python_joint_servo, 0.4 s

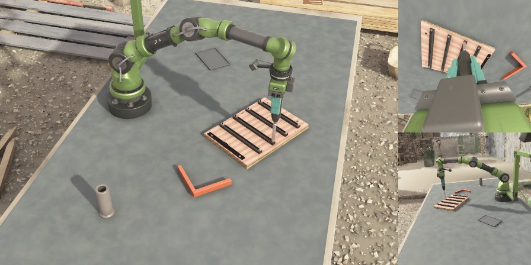R joints -1 55 -29 39 -12 110 -51, 566 -86 180, -1 1 -100, -3 -100 -1, 30. Camera 716 -1380 1203, -23 71 -66, 96 29 -2
arm.servo_j([-0.018, 0.957, -0.502, 0.685, -0.209, 1.914, -0.885])
arm.gripper.move(0.030)

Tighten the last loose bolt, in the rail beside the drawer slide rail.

arm.servo_j([-0.010, 0.961, -0.503, 0.653, -0.225, 1.951, -0.899])
arm.gripper.move(0.000)
